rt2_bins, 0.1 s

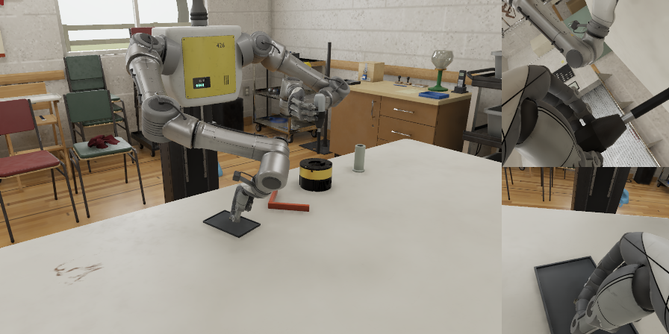R 559 -187 27, -18 -37 -91, -90 43 0, 0, tips 19 45 123, 20 56 123, 7 48 68, -11 46 60. L 538 154 288, 98 18 -12, -18 98 4, 27, tips 15 -27 134, 26 -71 135, 6 -71 135, -11 -70 131. Base. Camera 1480 -739 583, -78 52 -35, 56 83 -2

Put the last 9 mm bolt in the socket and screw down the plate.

0 127 128 130 128 128 124 255 128 128 128 128 128 128 128 128 128 128 128 128 128 128 128 128 128 128 225 128 128 128 128 128 128 128 128 128 128 128 128 128 128 128
